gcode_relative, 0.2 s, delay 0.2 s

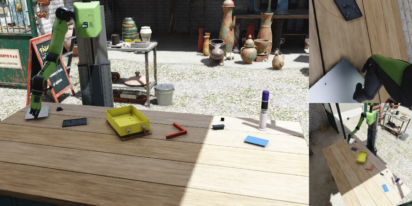R 502 -373 793, -37 -44 -82, 88 11 -45, 21, tips 17 21 106, 17 72 108, 6 43 74, -10 40 66. Base. Camera 2491 176 1590, -92 11 -37, 13 99 -3

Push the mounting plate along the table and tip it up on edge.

G91 G1 X0.0 Y-0.5 Z-5.5 A0.0 B0.0 C0.0 S21.2
